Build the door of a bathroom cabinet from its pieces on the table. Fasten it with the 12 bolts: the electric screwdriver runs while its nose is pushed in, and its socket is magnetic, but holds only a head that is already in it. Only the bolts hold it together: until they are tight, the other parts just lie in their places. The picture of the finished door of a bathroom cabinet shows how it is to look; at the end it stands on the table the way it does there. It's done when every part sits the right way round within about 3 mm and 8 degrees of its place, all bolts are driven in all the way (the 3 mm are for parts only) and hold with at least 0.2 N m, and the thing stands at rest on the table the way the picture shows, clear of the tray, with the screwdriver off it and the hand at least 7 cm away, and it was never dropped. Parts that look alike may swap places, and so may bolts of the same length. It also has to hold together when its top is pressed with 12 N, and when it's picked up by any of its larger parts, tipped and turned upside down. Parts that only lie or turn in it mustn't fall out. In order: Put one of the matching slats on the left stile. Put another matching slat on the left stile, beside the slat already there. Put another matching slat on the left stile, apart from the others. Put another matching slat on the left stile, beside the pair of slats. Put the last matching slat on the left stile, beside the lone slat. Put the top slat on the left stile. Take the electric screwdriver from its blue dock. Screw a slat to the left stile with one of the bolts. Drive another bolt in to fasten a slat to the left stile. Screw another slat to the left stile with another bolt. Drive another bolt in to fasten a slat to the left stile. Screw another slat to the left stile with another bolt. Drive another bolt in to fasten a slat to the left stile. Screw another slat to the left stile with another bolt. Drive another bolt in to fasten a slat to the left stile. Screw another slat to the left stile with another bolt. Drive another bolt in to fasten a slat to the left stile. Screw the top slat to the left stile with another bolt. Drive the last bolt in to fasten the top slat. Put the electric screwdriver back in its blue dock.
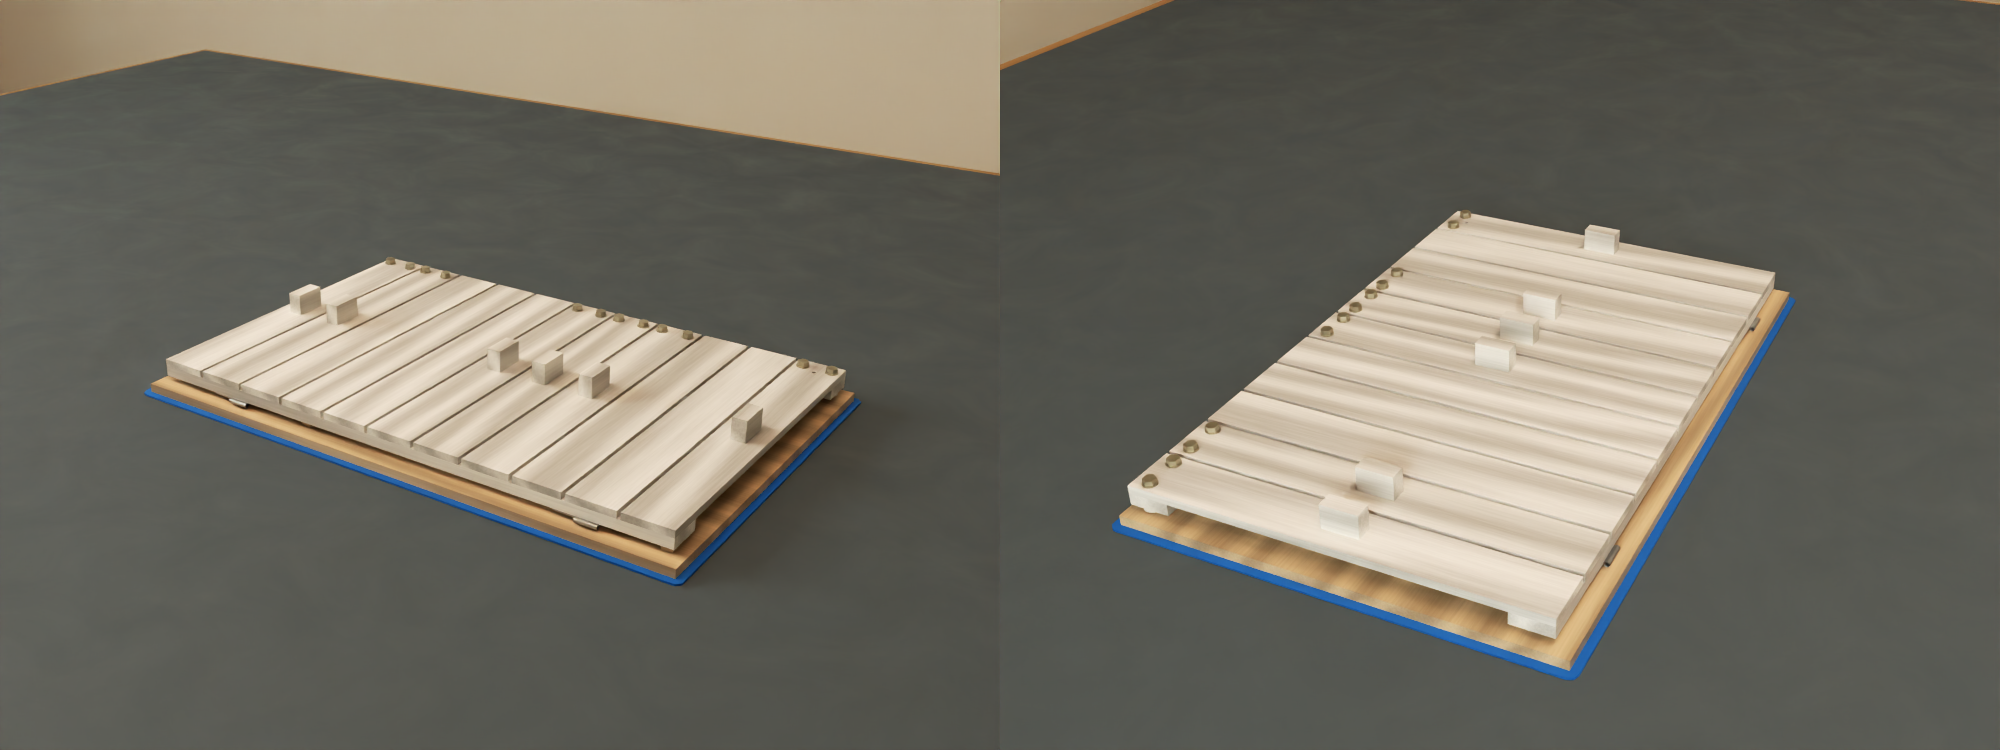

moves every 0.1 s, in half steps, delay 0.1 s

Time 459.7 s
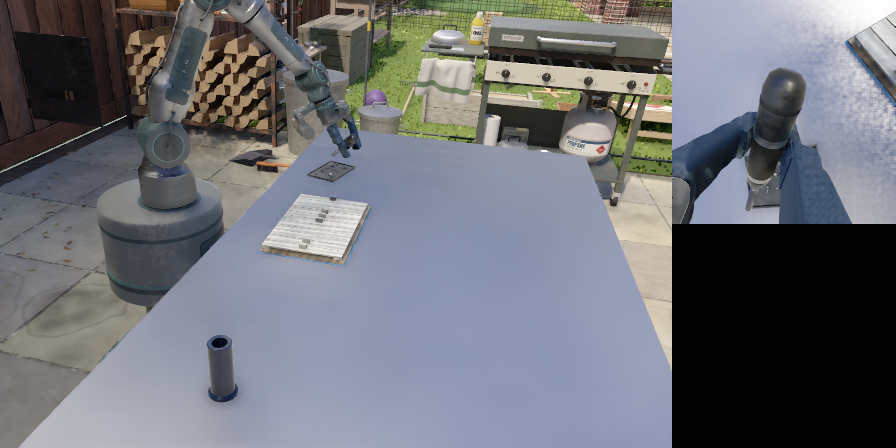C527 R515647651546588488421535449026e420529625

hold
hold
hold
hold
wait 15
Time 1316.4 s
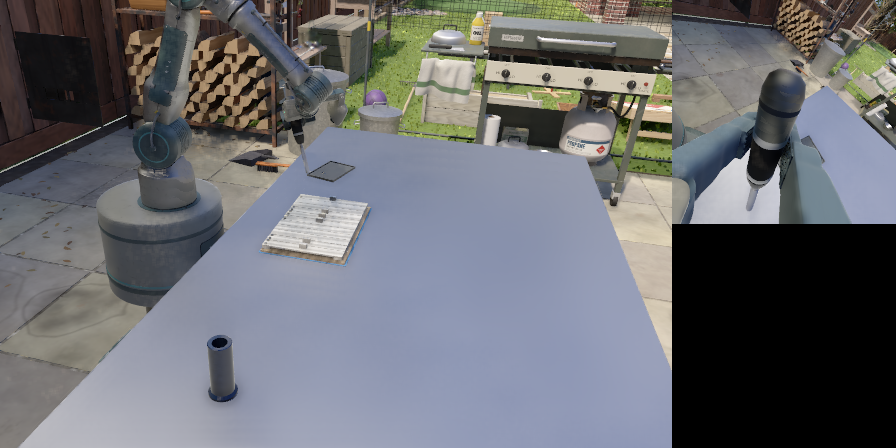C527 R476621650481558579592482535026e413526606

R472524585480482474500
R475528580481484473500
R479534576482484472500
R481540572482482473500
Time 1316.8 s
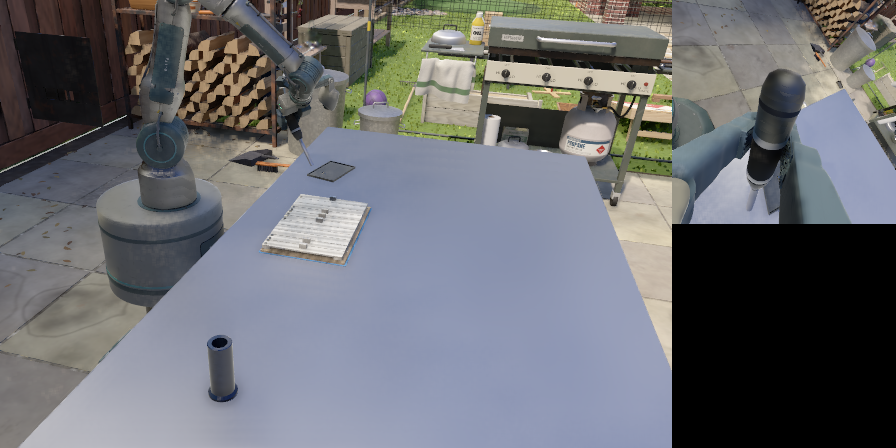C527 R471627668483572567582473550026e407524611

R481548565483482473500
R480554552485482473500
R482554537488484474500
R486552522490488478500
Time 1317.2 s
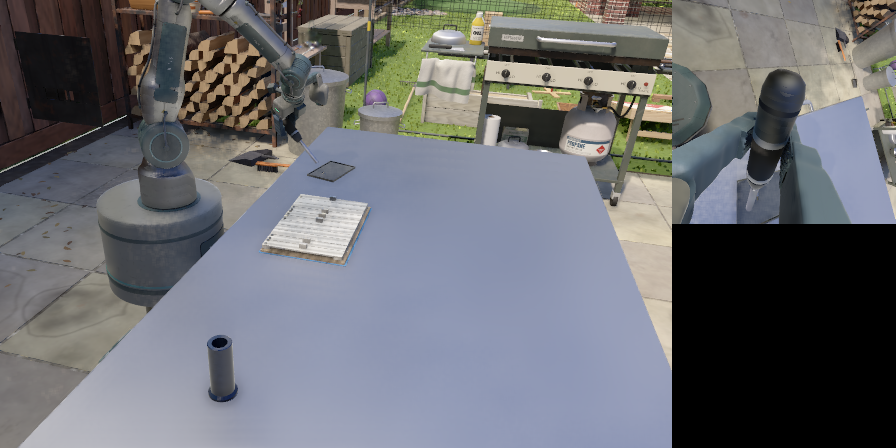C527 R467637682489582556569465564026e406524616

R489542509492492485500
R493530502
R494514500499498496500
R496504499
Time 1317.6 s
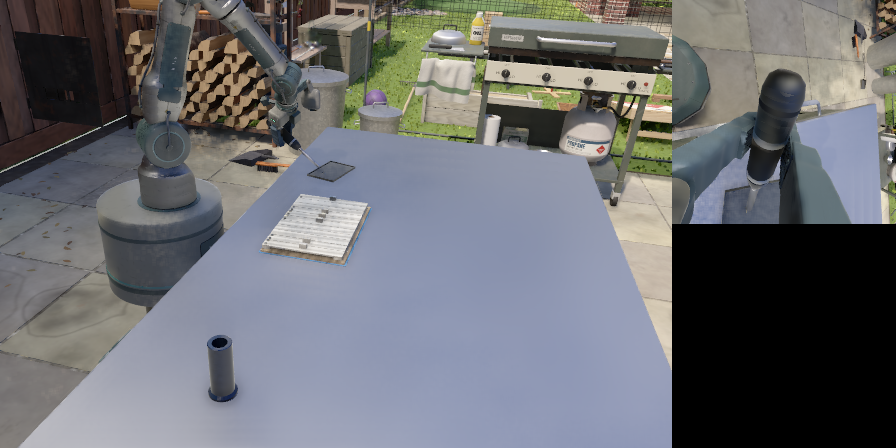C527 R465647686495586551560461570026e408525619

hold
hold
hold
hold
hold
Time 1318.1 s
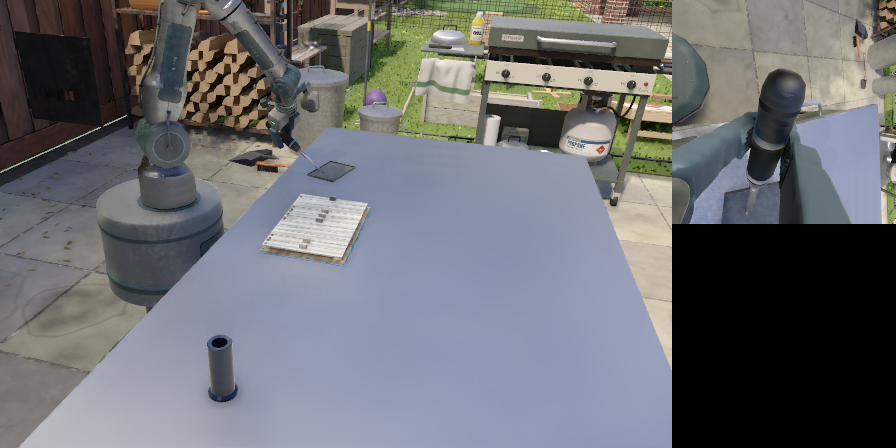C527 R464648686496586551560461570026e408525619

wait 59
R500502494499498499500
R500506492499496499500
R503510492
R506508494
R506504494
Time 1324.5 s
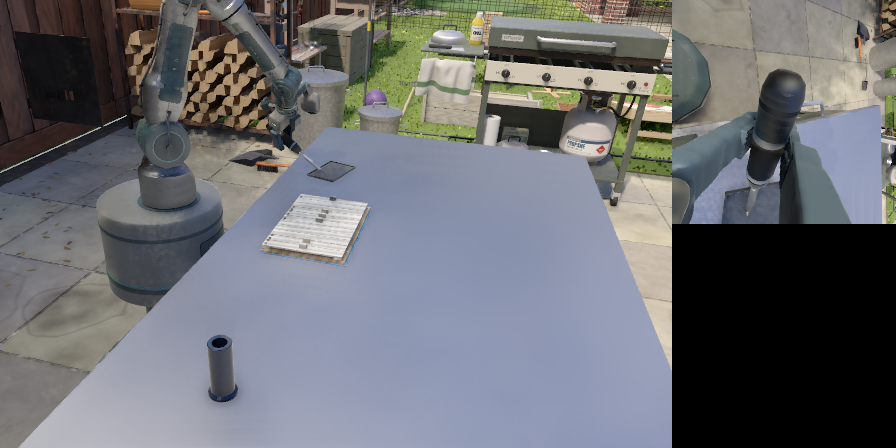C527 R465649685495586551558461571026e410525620

R504500496
R504498496
R507496496
R510496490
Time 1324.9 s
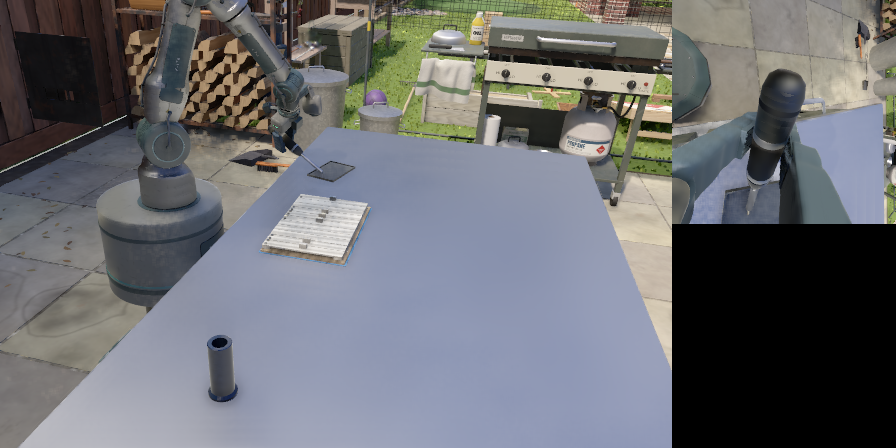C527 R466651684495586551558461571026e412526620

R512496489
R514498489
R516498490
R517496489
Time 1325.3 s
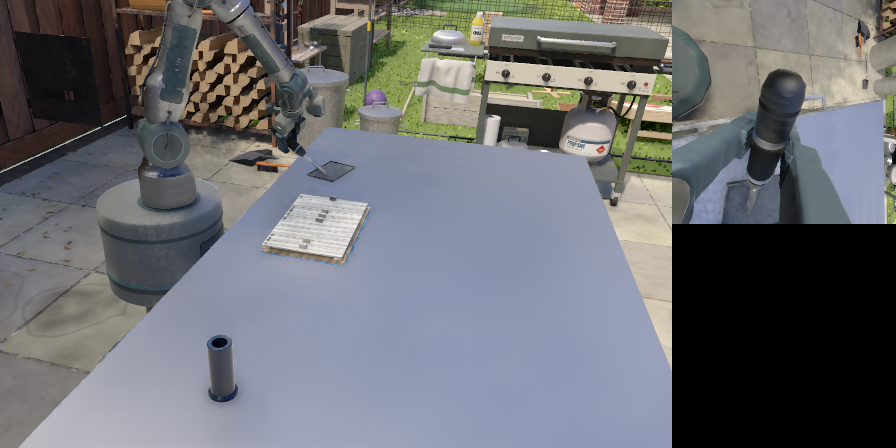C527 R469651682495586551558461571026e413526620

R516494488
R516494488
R516494488
R514496489
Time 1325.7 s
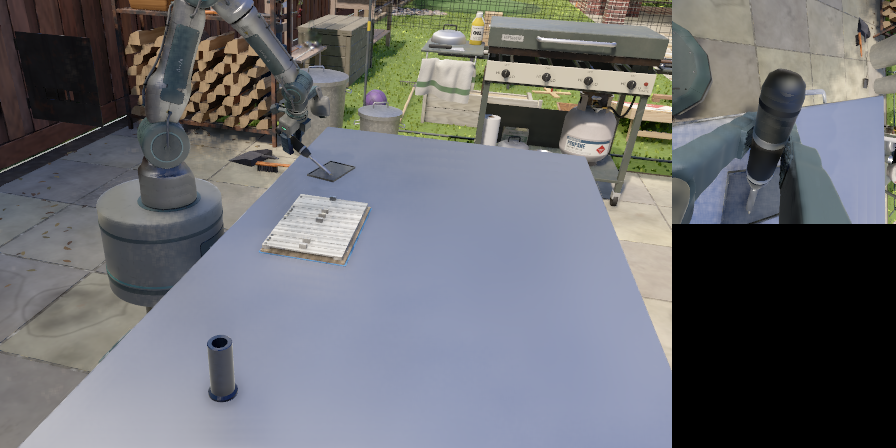C527 R473650680495586551558461571026e415527620

R512496489
R509496489500498500500
R502494484500494500500
R491496476500482500500
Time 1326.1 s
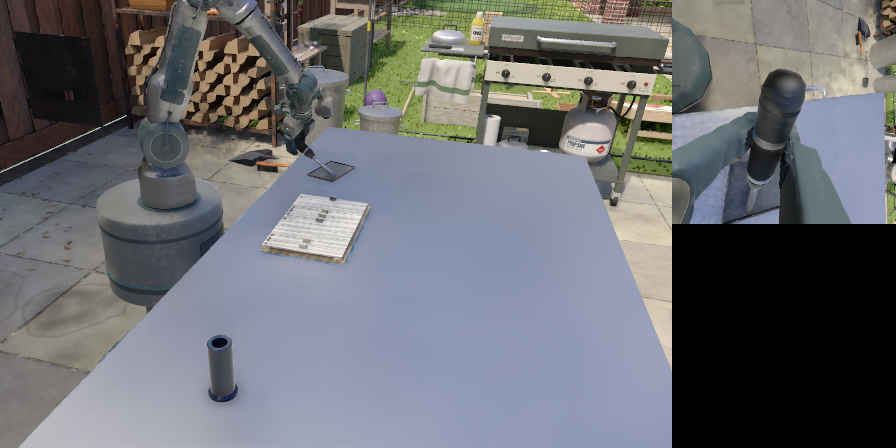C527 R476650678495586551558461572026e417527620

R479496465500472500500
R476498460500466500500
R479498456497466500500
R483498456497464499500
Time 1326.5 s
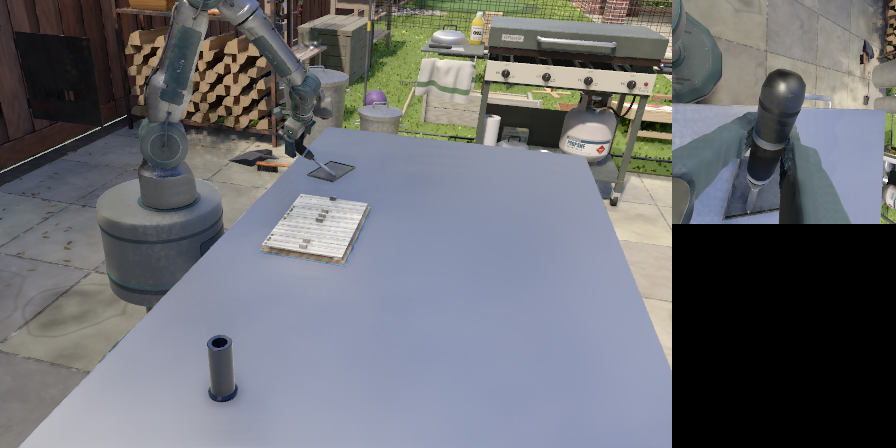C527 R473650672486586550545461580026e419528618

R486498455498466501500
R489498456500466500500
R490496456500466500500
R491496457498466501500
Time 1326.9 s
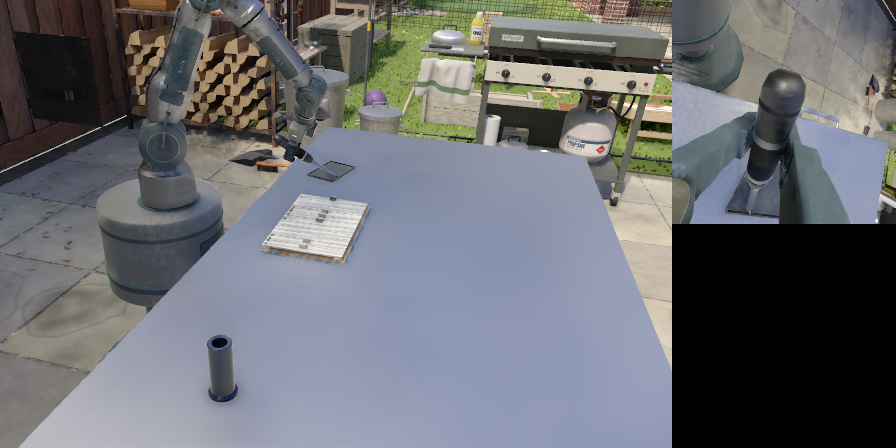C527 R471651663475586545524461589026e421528617

R494494458498468501500
R501496467500472500500
R505498481500480500500
R508498499
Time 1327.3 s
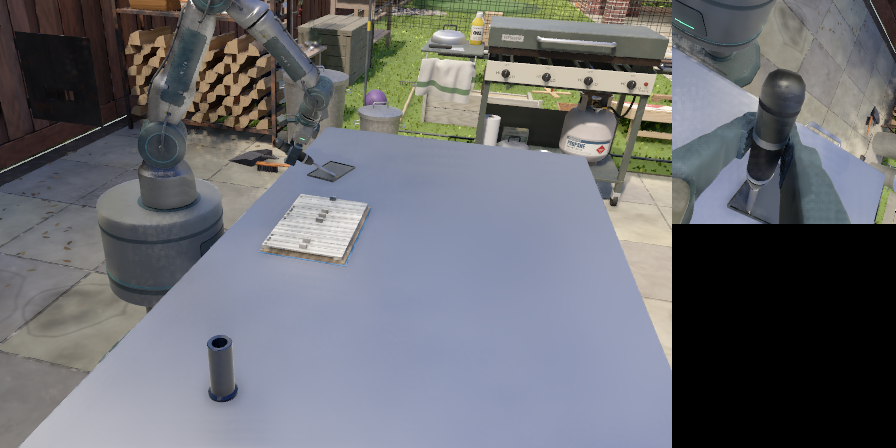C527 R470650655465586538503461592026e425530616

R507498511498496500500
R509496517
R511496519
R511496519
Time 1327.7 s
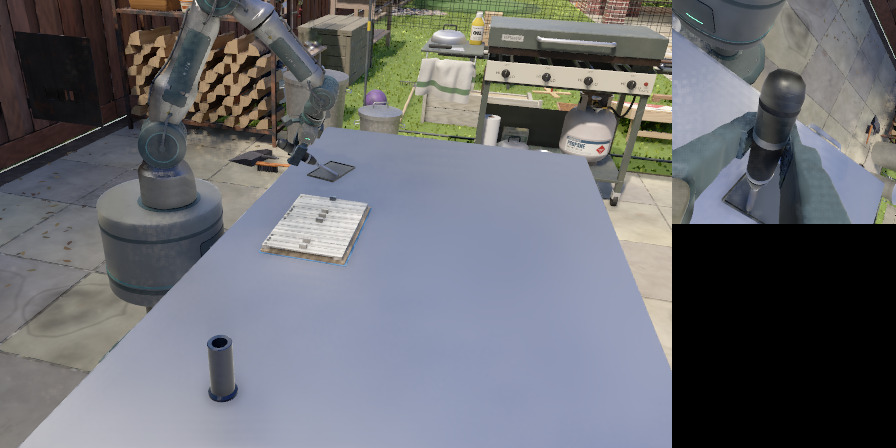C527 R472651657463586535499462592026e427531617

R509496517
R509498515
R509498515
R507496518
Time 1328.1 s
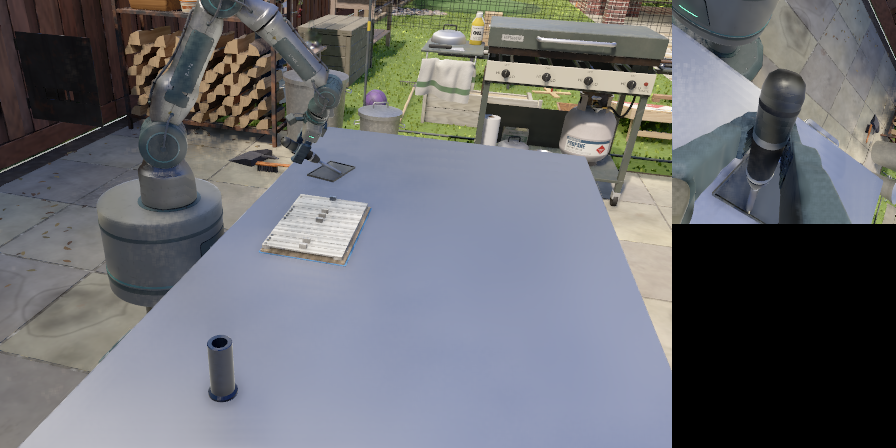C527 R475651660463586535499462592026e429532619

R507496518
R507498518
R509498517
R509498517
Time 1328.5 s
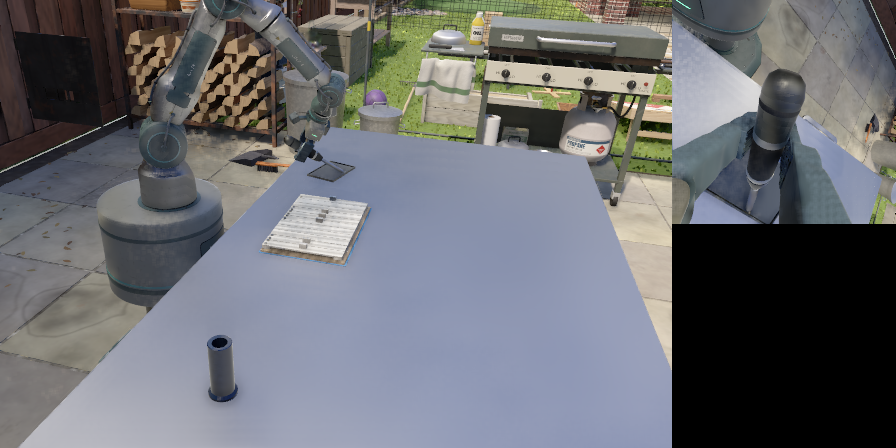C527 R477651664463586535499462592026e431533621

R509498517
R507498518
R507496518
R507496518
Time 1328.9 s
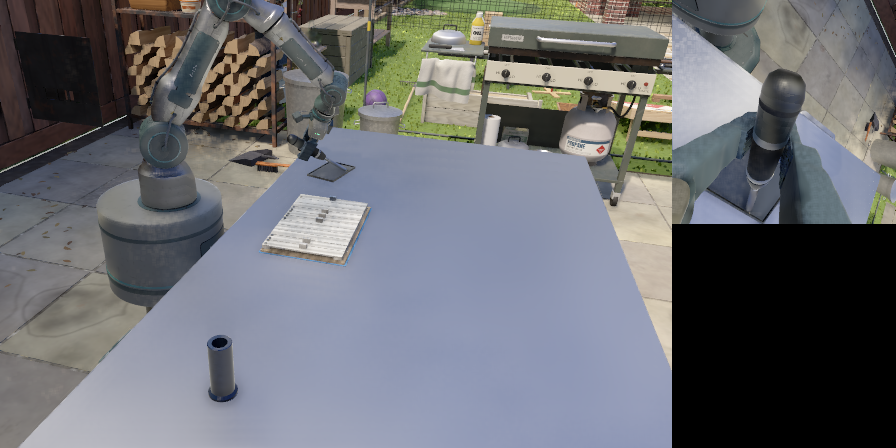C527 R479651668464586535499461592026e433534623

R507494518
R507496516
R509496513
R507496512
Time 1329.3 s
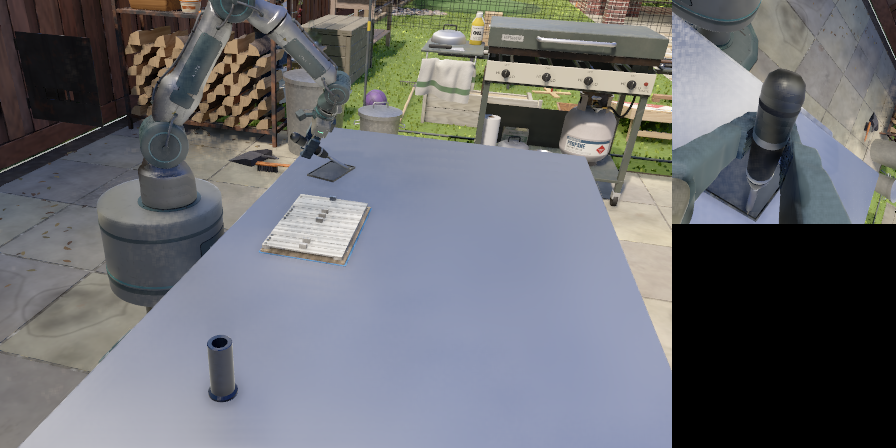C527 R481650672463586535499462592026e435535624

R507496512
R505496510
R504498506
R502498504
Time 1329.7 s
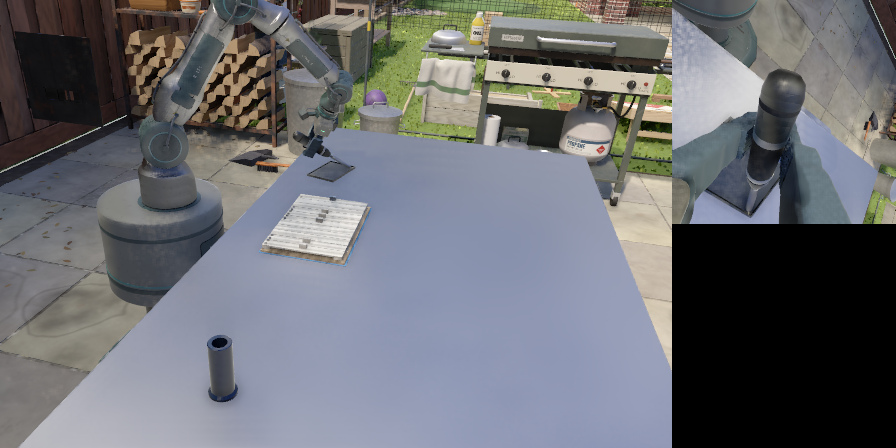C527 R483650675463586535499462592026e436536626

hold
R496496500500500500500
R492494497
R490490495
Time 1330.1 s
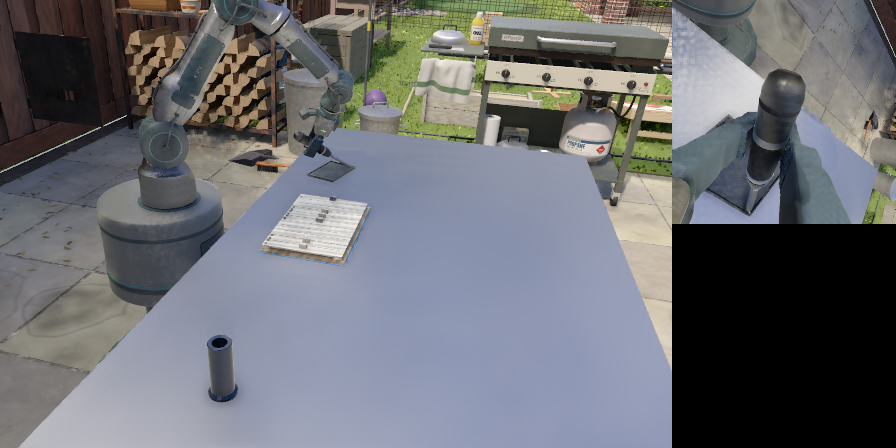C527 R483651675464586536499461592026e436536626

R490488495
R494490496
hold
hold
